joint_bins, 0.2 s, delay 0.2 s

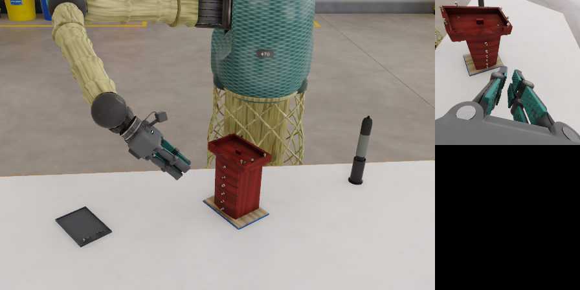R joints 105 53 59 90 -31 -56 -85, 791 -232 209, -4 73 -68, 100 7 1, 13. Torso joints 662. Base. Camera 1823 -93 854, -87 -4 -49, -6 100 3

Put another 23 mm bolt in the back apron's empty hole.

141 126 112 134 112 141 158 30 128 128 128 128
